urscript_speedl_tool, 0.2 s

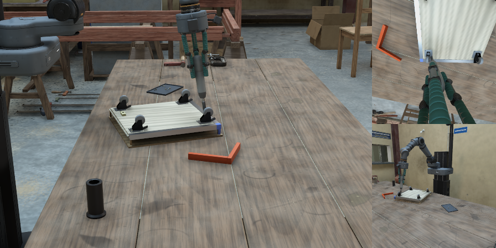R 41 445 1798, 14 99 -7, -87 15 47, 33. Base. Camera 649, 0 33 94, 100 1 0

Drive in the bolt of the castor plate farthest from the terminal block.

speedl(in_tool([-0.001, 0.003, 0.004, -0.03, 0.01, 0.00]), a=5)
rq_move(216)
set_base([0.000, 0.000, 0.00])
